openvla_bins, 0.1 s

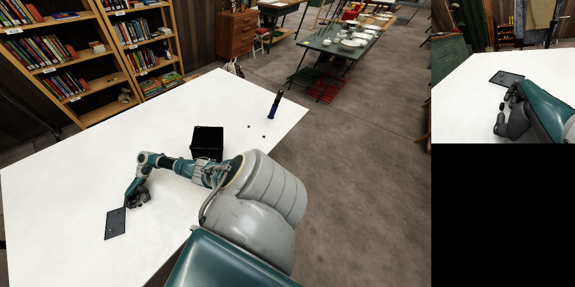R -350 291 673, 28 93 23, -87 35 -36, 16, tips 17 25 106, 17 69 108, 6 43 74, -9 40 66, -21 39 60. Base. Head -64 52. Camera 714, 0 -61 -79

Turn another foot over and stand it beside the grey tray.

127 128 128 133 126 130 43 128 128 128 128 128 128 128 128 128 128 128 128 128 128 128 128 128 128 128 128
